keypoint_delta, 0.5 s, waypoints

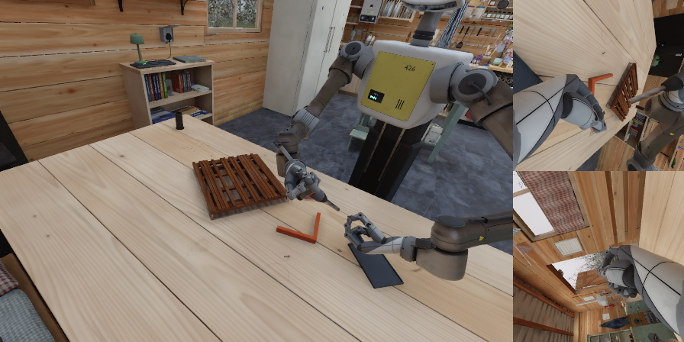R 169 282 417, 45 -70 -56, -46 36 -82, 0, tips 25 84 119, 25 83 97, 6 39 68, -12 34 64. L 330 493 493, -43 -16 89, 58 -80 14, 0, tips 19 -45 123, 19 -56 124, 7 -47 74, -11 -44 66. Base. Camera 605, 5 57 82, 100 -9 0

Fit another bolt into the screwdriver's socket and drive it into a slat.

R444466556521522489511521484t503513489i500494498m500502497r500503497 L535478482489587499493586487t499497499i500503499m500500500r500500500 B500500500
